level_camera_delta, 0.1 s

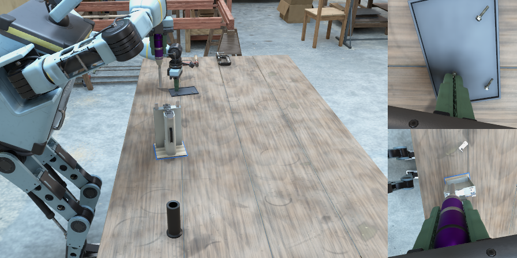R -136 441 1384, 0 100 1, 98 0 22, 32. L -101 816 1904, 0 100 0, -17 0 -99, 2. Base. Camera 831, -1 49 87, 100 1 0

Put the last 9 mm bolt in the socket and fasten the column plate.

R500499500500500500468 L500493500500500500503 B500500500
